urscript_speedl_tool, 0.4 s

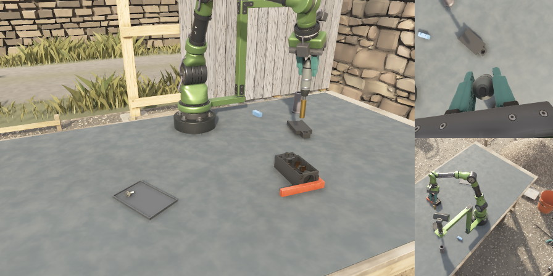R 309 224 961, 24 90 35, 84 -1 -55, 30. Camera 493, 0 43 90, 100 1 0

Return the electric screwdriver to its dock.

speedl(in_tool([0.202, -0.074, 0.065, -0.08, 0.00, 0.16]), a=5)
rq_move(255)
